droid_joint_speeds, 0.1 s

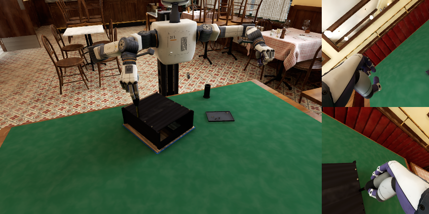R joints 85 67 -69 99 64 -79 48, 598 -397 1012, 1 4 -100, 96 -29 0, 25, tips 15 22 124, 23 61 125, 7 64 125, -10 43 56, -22 42 50. L joints 61 87 -57 121 58 -33 36, 558 338 1024, 48 -13 -87, -84 23 -50, 5, tips 18 -32 106, 18 -62 108, 6 -44 74, -10 -40 66, -22 -39 59. Torso joints 622. Base. Camera 1361 -492 1441, -80 22 -55, 29 96 -4

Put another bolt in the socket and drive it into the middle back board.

[0.00, 0.00, 0.00, 0.00, 0.00, 0.00, 0.00, 0.89, 0.000, 0.000, 0.000, 0.000, 0.000, 0.000, 0.000, 0.000, 0.000, 0.000, 0.000, 0.000, 0.000, 0.000, 0.000, 0.00, 0.00, 0.00, 0.00, 0.00, 0.00, 0.00, 0.95, 0.000, 0.000, 0.000, 0.000, 0.000, 0.000, 0.000, 0.000, 0.000, 0.000, 0.000, 0.000, 0.000, 0.000, 0.000, 0.000, 0.000, 0.000, 0.00]
